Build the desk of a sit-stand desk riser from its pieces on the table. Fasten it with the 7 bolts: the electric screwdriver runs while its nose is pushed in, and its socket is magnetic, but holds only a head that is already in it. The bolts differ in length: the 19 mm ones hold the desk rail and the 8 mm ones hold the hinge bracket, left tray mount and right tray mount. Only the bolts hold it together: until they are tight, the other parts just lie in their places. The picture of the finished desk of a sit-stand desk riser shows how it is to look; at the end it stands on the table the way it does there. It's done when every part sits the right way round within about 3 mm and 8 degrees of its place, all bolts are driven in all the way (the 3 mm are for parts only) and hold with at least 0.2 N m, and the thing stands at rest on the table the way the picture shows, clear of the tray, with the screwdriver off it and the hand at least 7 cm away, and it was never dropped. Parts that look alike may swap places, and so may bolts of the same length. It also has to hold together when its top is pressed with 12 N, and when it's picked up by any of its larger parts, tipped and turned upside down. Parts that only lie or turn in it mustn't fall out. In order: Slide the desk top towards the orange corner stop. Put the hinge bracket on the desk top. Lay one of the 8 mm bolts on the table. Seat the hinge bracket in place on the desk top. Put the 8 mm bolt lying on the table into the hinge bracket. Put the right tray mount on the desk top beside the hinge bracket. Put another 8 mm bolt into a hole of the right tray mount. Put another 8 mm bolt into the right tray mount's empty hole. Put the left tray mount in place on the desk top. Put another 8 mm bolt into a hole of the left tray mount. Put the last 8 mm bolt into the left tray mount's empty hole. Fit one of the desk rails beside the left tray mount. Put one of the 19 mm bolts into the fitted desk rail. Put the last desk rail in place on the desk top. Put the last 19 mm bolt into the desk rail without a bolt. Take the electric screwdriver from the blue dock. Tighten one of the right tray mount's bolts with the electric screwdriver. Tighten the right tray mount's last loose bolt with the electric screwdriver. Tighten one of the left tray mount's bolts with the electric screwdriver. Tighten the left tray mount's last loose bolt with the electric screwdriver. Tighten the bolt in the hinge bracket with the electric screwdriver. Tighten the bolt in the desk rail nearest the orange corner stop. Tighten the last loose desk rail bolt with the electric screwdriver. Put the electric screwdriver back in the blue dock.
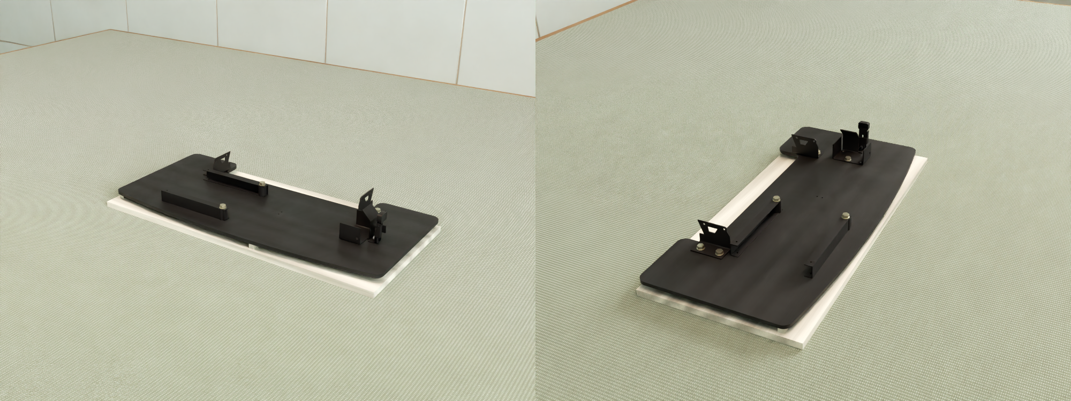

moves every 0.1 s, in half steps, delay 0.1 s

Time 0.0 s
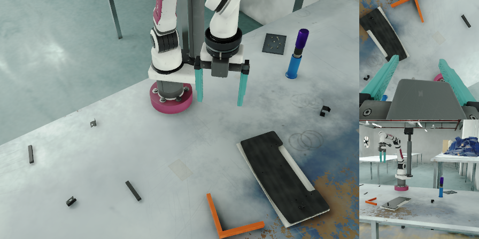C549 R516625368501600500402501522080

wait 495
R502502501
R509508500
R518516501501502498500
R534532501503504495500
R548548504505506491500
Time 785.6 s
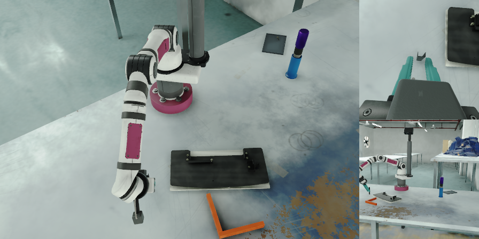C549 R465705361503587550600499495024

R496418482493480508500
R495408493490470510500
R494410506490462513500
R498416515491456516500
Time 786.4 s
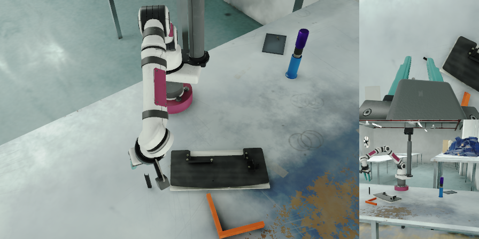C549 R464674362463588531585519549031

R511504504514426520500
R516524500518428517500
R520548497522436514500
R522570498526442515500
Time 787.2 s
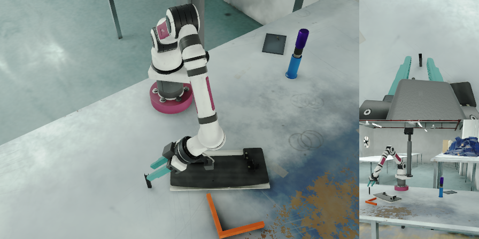C549 R469695363429570505512505599031

R502536505507490499500
R501514503
hold
hold
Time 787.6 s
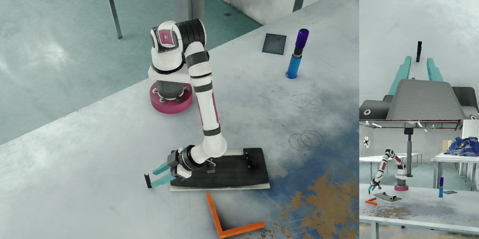C549 R469702364428570504506500600031

hold
hold
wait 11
R498502499
R496504500500498500493
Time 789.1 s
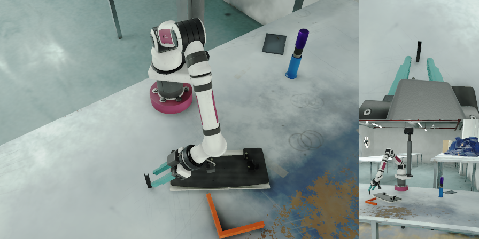C549 R469701364429570504506501600031

R493508501
R488514500
R485518498500500500493
R484518500
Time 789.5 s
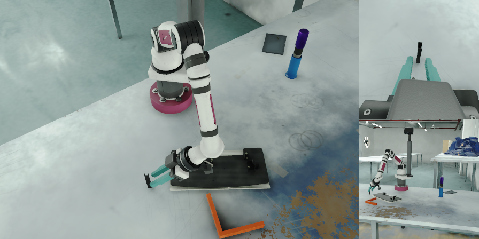C549 R467704364429570503505500600018

R487516499
R488514500
R492508498
R496504500
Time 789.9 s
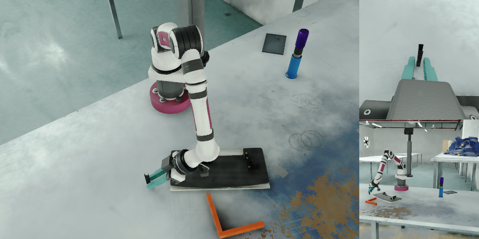C549 R464707364429570503505500600017

R498502499
hold
hold
R500500500500498500493
hold
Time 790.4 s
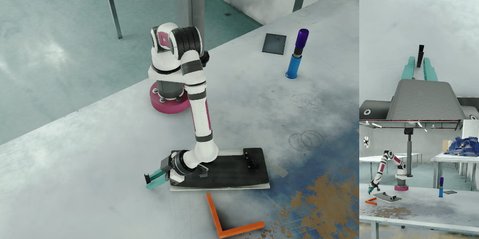C549 R464707364429570503505501600017

R500500500500500500495
R500500500500502500497
R500500500500500500497
hold
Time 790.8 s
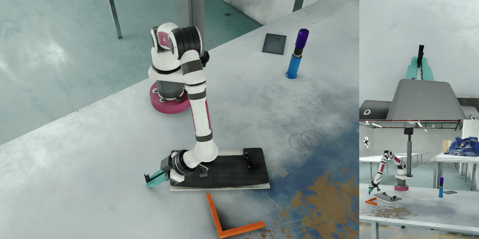C549 R464707364429570503505501600007

hold
hold
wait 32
R500496500
R499486502
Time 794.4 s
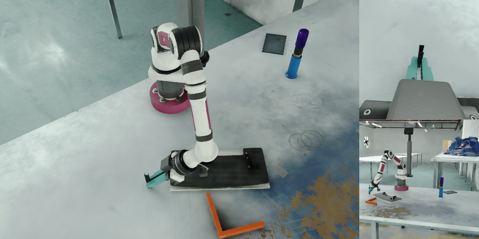C549 R464707364429570503504501600006

R499472511505502496500
R501458526512506491500
R508456546522510481500
R519468568529512468500
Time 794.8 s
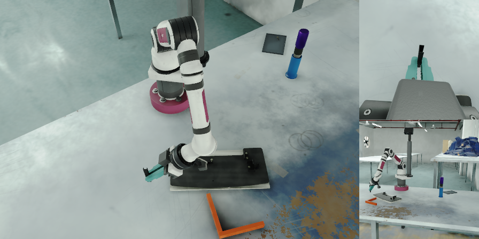C549 R464701367432573508507495600006

R535482581534514455500
R552490582533514445500
R567492572528512438500
R579492560521510434500
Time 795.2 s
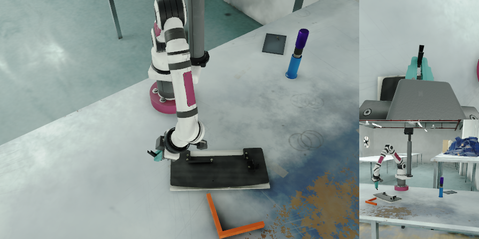C549 R474697385466588532508469595006

R585494541514510430500
R591496521506508428500
R590500500499508428500
R583506478493510432500
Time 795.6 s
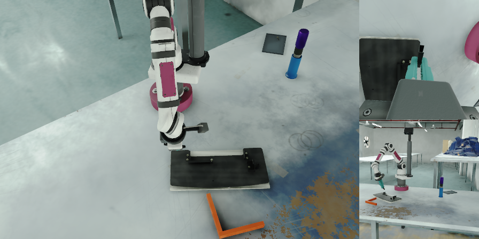C549 R492696390513592537495463593006

R577512456486514435500
R568512437478516437500
R554512425470518444500
R537516418466520454500
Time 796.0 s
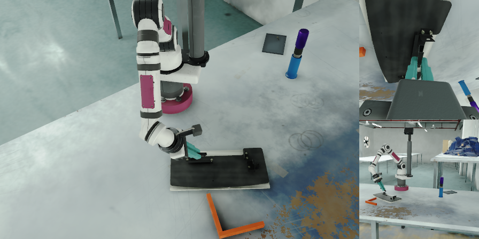C549 R506699378554582521491480598006

R519524426467520465500
R506534441474516476500
R499538461482512487500
R497530480490508494500
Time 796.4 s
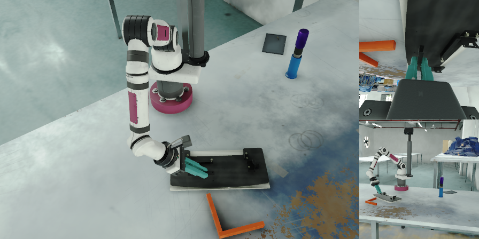C549 R509704366568573503499497600006

R498518492
R499508497
R500504500500500500500
hold
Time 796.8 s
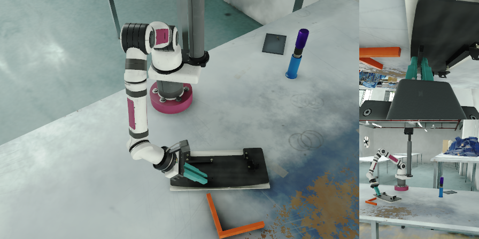C549 R508707365569572499502500600006

R500500500
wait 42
R502502501501500498500
R503506504502498497500
R501506503
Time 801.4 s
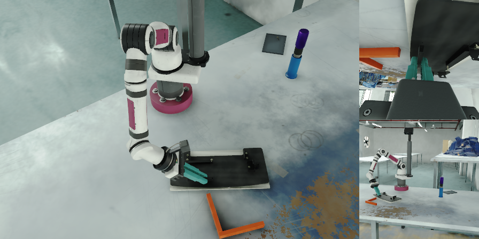C549 R509708365570572499501500600006

hold
hold
R500500500
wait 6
R500502500
hold
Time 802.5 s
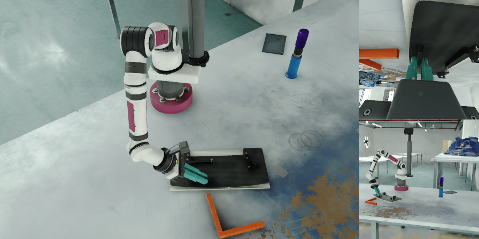C549 R509709365570571500501499600006

hold
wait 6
R500500500500500500510
hold
hold
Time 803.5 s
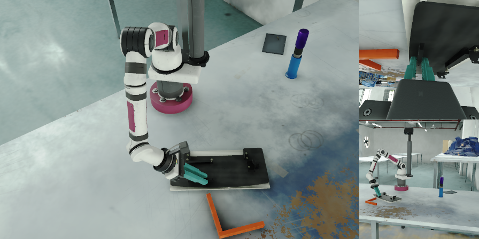C549 R509709365570571500501499600016

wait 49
R500500500500500500493
hold
hold
R500500500500500500497
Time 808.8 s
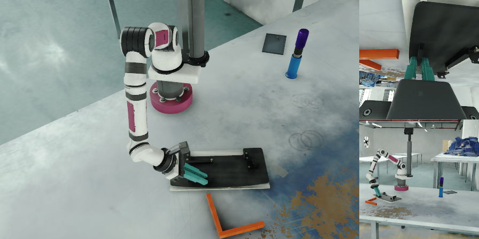C549 R509709365570571500501499600009

hold
hold
hold
R500500500500500500497
R500500500500500500504
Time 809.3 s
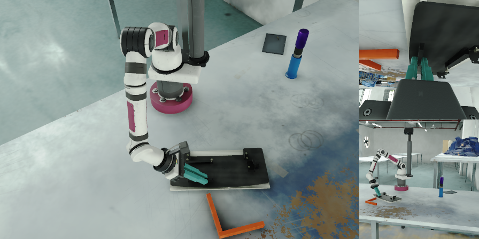C549 R509709365570571500501499600006

hold
hold
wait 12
R500498500
R500496500
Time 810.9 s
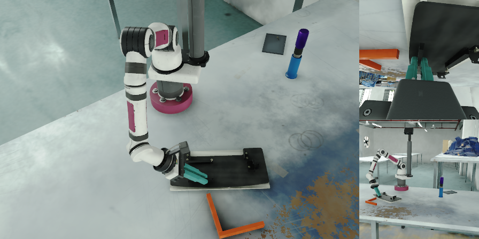C549 R509709365570571500501499600006

hold
hold
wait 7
R502500501497498501500
R503500499495498502500
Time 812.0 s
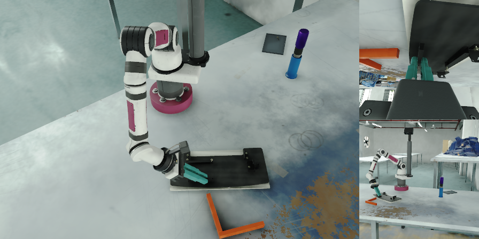C549 R509708365570571500500499600006

hold
hold
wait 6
R502502501
hold
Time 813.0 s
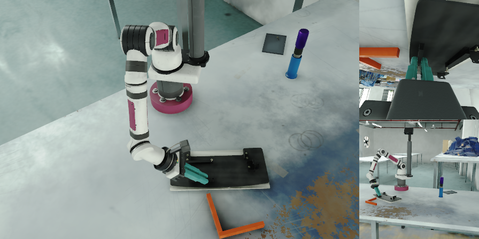C549 R509708365570572499500502600006

R500502500
R500502500
hold
hold
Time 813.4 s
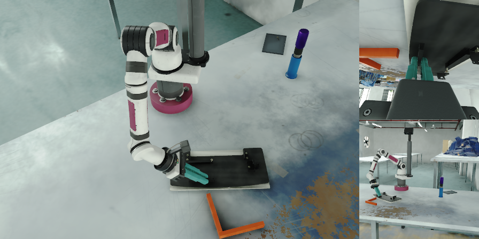C549 R509709365570571499500502600006

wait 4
R500500500500500500514
R500500500500500500510
hold
hold
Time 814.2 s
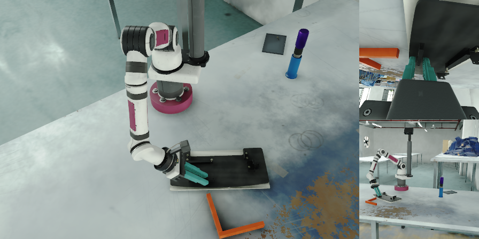C549 R509709365570571499500502600018

hold
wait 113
R496494500
R488484500
R489472503502498501500
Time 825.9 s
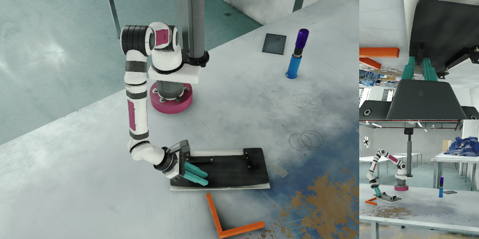C549 R509708365570571499500502600016

R495464509502494501500
R520468514503488502500
R552480522505480503500
R579490535506474501500
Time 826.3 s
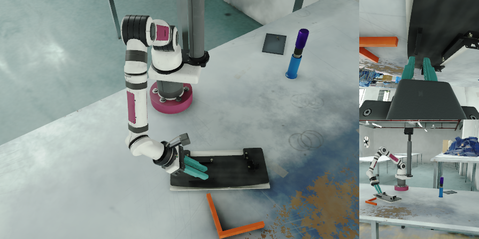C549 R510702367569572504494500600016

R593492543506472501500
R596494549507472504500
R595496556507470504500
R589496562507470504500
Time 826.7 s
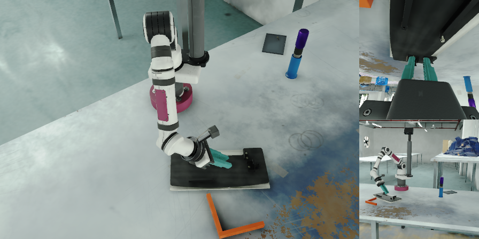C549 R529700376564574521474495597016

R583494569507470504500
R577494575507470504500
R574494581504470505500
R569494582504470505500
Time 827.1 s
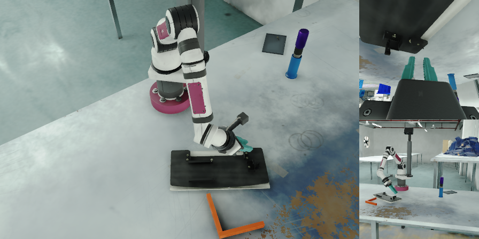C549 R548699393553575539452489587016

R567492586504470505500
R561492587503470506500
R555490590503472506497
R546490594503472506500
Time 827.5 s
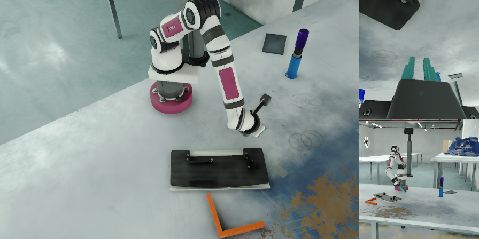C549 R559698409541577549437485576016

R541490599503470506500
R536492598503470506500
R533494597503472506500
R527494598502472508500
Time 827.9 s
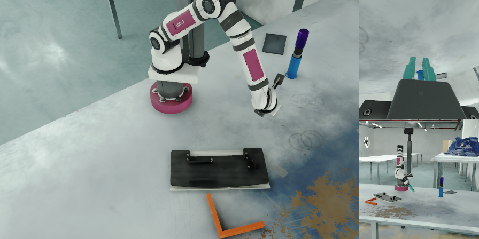C549 R568696431524578557422480560013

R521494597501472507500
R513492599501472507500
R507492602499470506500
R499492603499470506500
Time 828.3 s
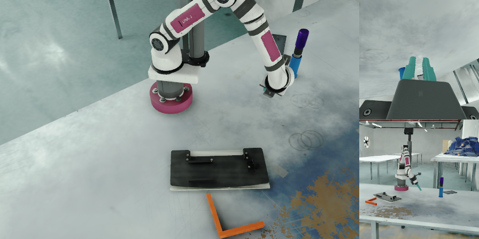C549 R571694451507580560413475543013

R495492603499472506500
R491492601499472506500
R487492601498472508500
R483494600496472507500
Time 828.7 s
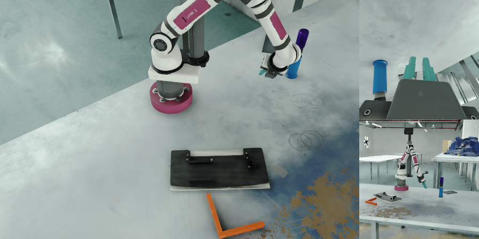C549 R570693470493581558408472527013

R478496596497472505500
R479498591497474505500
R481498590494476506500
R491500589494480503500
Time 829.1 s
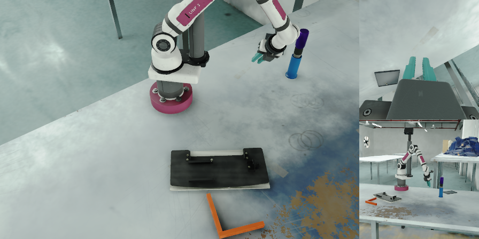C549 R566692492477583550406468508013

R503504589494486503500
R513510592493492501500
R519514596491494500500
R528514594492496498500
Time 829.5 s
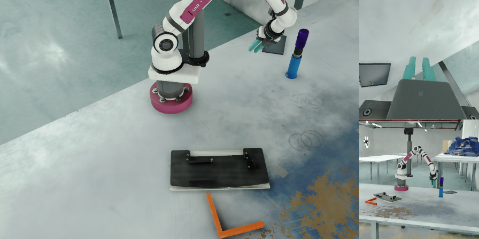C549 R567693508472586543406467503013

R538514588492500493500
R554512579494502490500
R569510573496502486500
R578512569495502484500
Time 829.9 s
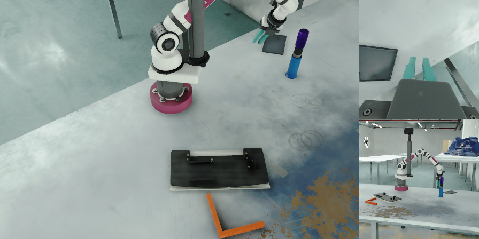C549 R578696527475590537404472504013

R582514567496504482500
R580514566497506480500
R574514565498506478500
R565514564500506479500
